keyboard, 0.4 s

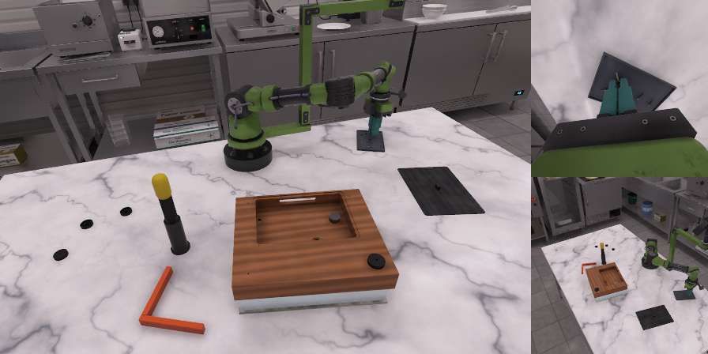R 375 564 1055, -2 100 -1, 39 0 -92, 6. Camera 592, -3 58 81, 100 5 0

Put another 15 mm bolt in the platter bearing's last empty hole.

> a12 r39 s65 q8 x2
